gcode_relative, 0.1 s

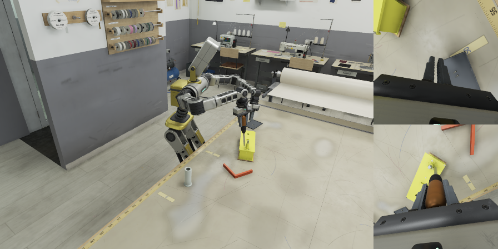R 461 -242 258, 16 3 -99, -63 -76 -13, 33. L 462 177 95, 0 -33 -95, -44 85 -29, 8. Base. Camera 639 -1623 982, -33 81 -48, 93 38 1

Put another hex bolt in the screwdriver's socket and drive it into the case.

T1 G91 G1 X0.0 Y0.0 Z0.0 A0.0 B0.0 C0.0 S0.0
T2 G91 G1 X5.6 Y19.5 Z-8.8 A4.3 B-0.8 C-4.3 S8.8
